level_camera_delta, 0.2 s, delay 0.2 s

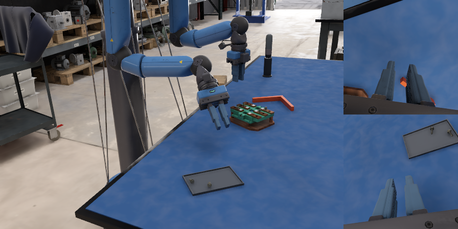R 134 466 999, 23 66 -72, -97 13 -20, 18. L 264 462 1455, 0 100 0, 82 1 57, 22. Base. Camera 559, -2 39 92, 100 6 0

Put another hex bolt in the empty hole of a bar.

R474504408526519506500 L500500500 B500500500
